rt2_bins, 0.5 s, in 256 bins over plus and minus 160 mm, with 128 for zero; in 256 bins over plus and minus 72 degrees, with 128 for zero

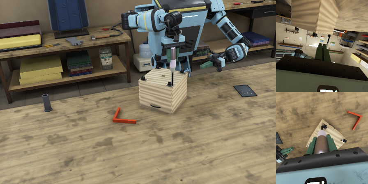R 591 -279 1088, 1 0 -100, 3 -100 0, 32. L 493 -43 968, 13 -98 -16, 99 13 0, 2. Base. Camera 1840 -810 1622, -85 23 -47, 28 96 -5

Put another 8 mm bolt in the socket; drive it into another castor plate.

0 129 128 132 128 128 130 255 128 128 128 128 128 128 255 128 128 128
